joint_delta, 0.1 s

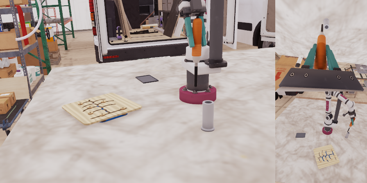R joints -60 -14 122 -1 62 -59, 113 296 307, -2 39 -92, -100 -8 -1, 31. Camera 439 1155 443, -13 -94 -31, -99 15 -6

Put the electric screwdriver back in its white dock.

R430526524523420574469
